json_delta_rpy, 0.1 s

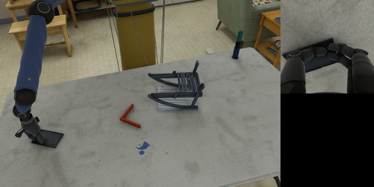R 802 -743 6, -14 -7 -99, -73 -67 15, 4, tips 0 -14 158, 15 13 160, -15 13 160. Base. Camera 1745 -294 1038, -74 11 -66, 21 98 -7

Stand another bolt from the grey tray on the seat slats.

{"arm": {"position": {"x": -1.2, "y": -0.1, "z": -1.0}, "grip": 0.05}}
